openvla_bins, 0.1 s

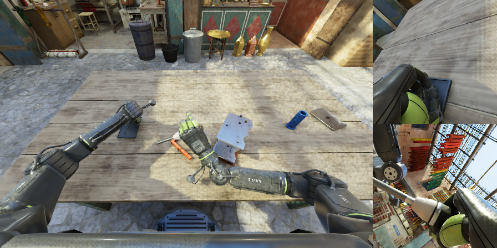R -9 0 530, -26 -63 73, -55 -52 -65, 0, tips 15 43 122, 21 49 125, 4 44 121, -12 47 122, -27 89 109. L -285 -6 753, -3 61 79, 66 61 -44, 0, tips 18 -39 106, 20 -51 108, 6 -45 64, -10 -43 57, -22 -41 52. Base. Head 0 50. Camera 573, 0 -64 -77

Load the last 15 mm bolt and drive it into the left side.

128 128 128 128 128 128 0 128 128 128 128 128 128 128 128 128 128 128 128 128 128 128 128 126 126 128 128 128 0 128 128 128 128 128 128 128 128 128 128 128 128 128 128 127 128 128 128 128 128
